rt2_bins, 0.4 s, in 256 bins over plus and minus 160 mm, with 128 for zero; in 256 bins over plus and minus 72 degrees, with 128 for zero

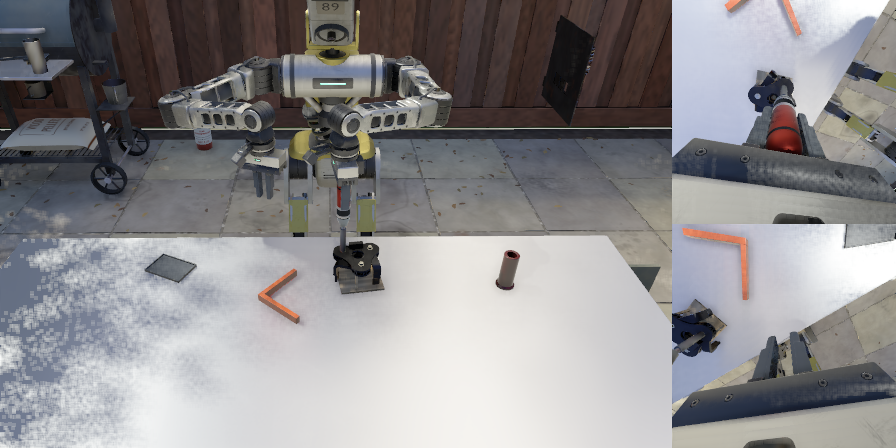R 441 -180 970, 0 -1 -100, -35 -94 0, 18. L 515 19 993, 0 0 -100, -99 -13 0, 33. Base. Camera 1594 -27 1685, -82 2 -58, 2 100 1

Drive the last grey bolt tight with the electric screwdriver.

0 128 128 128 128 128 128 214 129 127 126 128 128 128 200 128 128 128
